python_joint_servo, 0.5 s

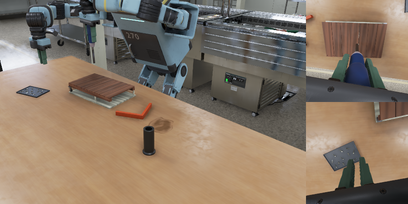R joints 125 35 -95 78 -85 90 -138, 604 -231 175, 0 0 -100, -2 100 0, 12. L joints 134 12 -83 89 -74 99 68, 467 -2 298, 0 0 -100, -21 -98 0, 34. Torso joints 383. Base. Camera 1353 1050 619, -71 -55 -44, -61 79 0
right.servo_j([2.175, 0.607, -1.651, 1.355, -1.485, 1.568, -2.415])
right.gripper.move(0.012)
left.servo_j([2.345, 0.203, -1.457, 1.559, -1.297, 1.735, 1.184])
left.gripper.move(0.034)
torso.move(0.383)
base.move(0.000, 0.000, 0.000)

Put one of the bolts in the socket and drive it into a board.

right.servo_j([2.174, 0.606, -1.651, 1.354, -1.485, 1.567, -2.416])
left.servo_j([2.346, 0.202, -1.456, 1.557, -1.296, 1.737, 1.183])
left.gripper.move(0.020)
base.move(-0.004, -0.082, 0.086)
